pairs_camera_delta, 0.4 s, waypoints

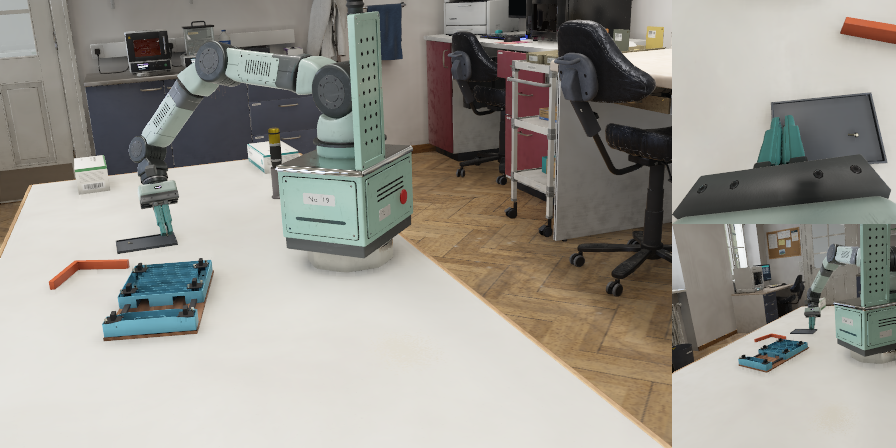R -432 14 1903, 28 93 -26, -92 18 -35, 6. Camera 1347, -6 -95 -30

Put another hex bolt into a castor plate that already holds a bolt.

position x=+5 y=+5 z=-18 rotation rx=+1.0 ry=+15.2 rz=+5.1 grip=-6
